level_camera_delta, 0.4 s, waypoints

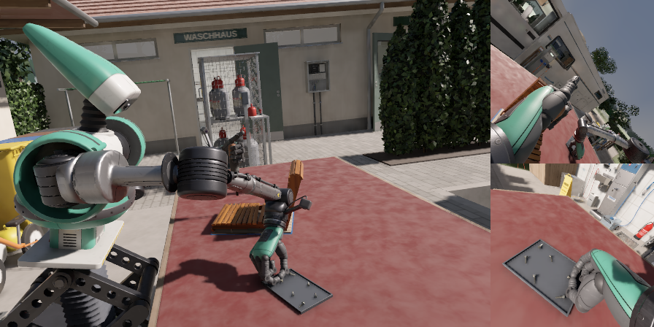R 41 484 746, 21 95 -23, -72 0 -69, 0, tips 18 40 104, 19 54 106, 7 44 68, -10 40 60, -21 40 55. L -62 219 1168, 12 -8 -99, -98 12 -13, 0, tips 67 -95 79, 22 -46 80, 5 -43 78, -11 -36 74, -29 -43 75. Base. Camera 481, -2 22 97, 100 9 0

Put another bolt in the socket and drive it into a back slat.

R500494500t501504499i501496499m500500495r500501497l500501498 L500500500501500500501t498499500i500500496m500500496r500499496l500500499 B500500500
